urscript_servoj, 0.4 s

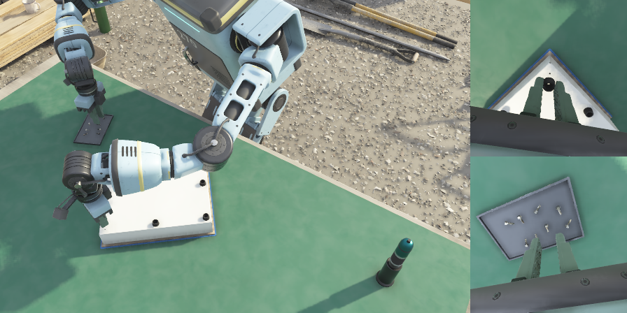R joints 94 46 -96 113 72 -76 -55, 418 -196 803, -2 3 -100, -83 -56 0, 23. L joints 91 25 -62 63 64 -95 31, 627 234 872, 0 0 -100, 0 -100 0, 17. Torso joints 435. Base. Camera 745 915 1819, -43 -49 -76, -76 65 0
servoj([1.6479, 0.8092, -1.6675, 1.9742, 1.2527, -1.3339, -0.9541]) # right
rq_move(202) # right
servoj([1.5896, 0.4413, -1.0894, 1.0917, 1.1208, -1.6623, 0.5419]) # left
rq_move(215) # left
set_torso([0.435])
set_base([0.000, 0.000, 0.0000])

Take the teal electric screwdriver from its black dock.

servoj([1.6094, 0.7947, -1.6819, 1.9364, 1.2160, -1.2993, -0.9639]) # right
rq_move(237) # right
rq_move(254) # left
